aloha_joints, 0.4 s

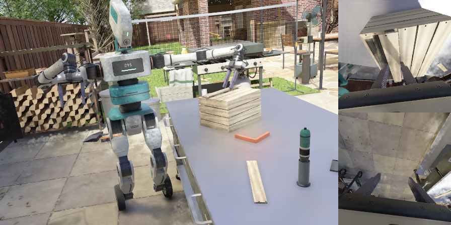R joints 82 73 -57 117 -104 95 -130, 490 -374 1045, 49 -9 -87, 18 98 0, 100. L joints 91 75 -82 47 -61 99 87, 456 559 976, 21 -53 -82, 94 35 2, 41. Torso joints 325. Base. Camera 2030 -304 1380, -92 27 -29, 31 94 -11
[1.590, 1.314, -1.424, 0.824, -1.065, 1.735, 1.519, 0.32, 1.433, 1.272, -0.992, 2.041, -1.820, 1.661, -2.277, 0.78, 0.325, 0.000, 0.000, 0.000]

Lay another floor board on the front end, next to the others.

[1.547, 1.374, -1.422, 0.916, -1.030, 1.655, 1.505, 0.24, 1.433, 1.271, -0.992, 2.041, -1.821, 1.662, -2.277, 0.78, 0.325, 0.000, 0.000, 0.000]
